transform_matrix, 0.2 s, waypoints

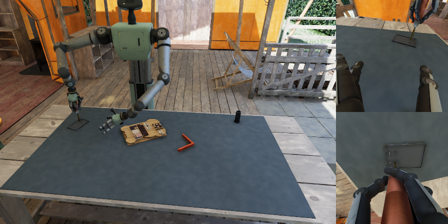R 384 -429 126, -6 -2 -100, 96 -29 -5, 25, tips 0 -14 143, 23 -8 143, 0 28 148, -23 -1 145. L 516 -157 88, 0 -91 -42, -100 0 0, 126, tips 0 76 145, 23 -102 130, 0 -74 147, -23 -102 129. Base. Camera 1806 425 987, -85 -7 -52, -8 100 0
right matrix: 0.288 0.955 -0.062 0.384 0.957 -0.290 -0.024 -0.429 -0.041 -0.052 -0.998 0.126; gripper: 0.025; thumb: 0.000 -0.014 0.143; index: 0.023 -0.008 0.143; middle: 0.000 0.028 0.148; ring: -0.023 -0.001 0.145
left matrix: -0.001 -1.000 -0.005 0.516 -0.416 0.005 -0.910 -0.157 0.910 0.001 -0.416 0.088; gripper: 0.126; thumb: 0.000 0.076 0.145; index: 0.023 -0.102 0.130; middle: 0.000 -0.074 0.147; ring: -0.023 -0.102 0.129
base: 0.000 0.000 0.000

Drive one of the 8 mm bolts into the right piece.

right matrix: 0.229 0.971 -0.060 0.386 0.972 -0.232 -0.035 -0.430 -0.048 -0.051 -0.998 0.125; gripper: 0.010; thumb: 0.000 0.013 0.125; index: 0.023 -0.011 0.142; middle: 0.000 -0.001 0.137; ring: -0.023 -0.002 0.145
left matrix: -0.001 -1.000 -0.005 0.516 -0.416 0.005 -0.909 -0.157 0.909 0.001 -0.416 0.088; index: 0.023 -0.103 0.128
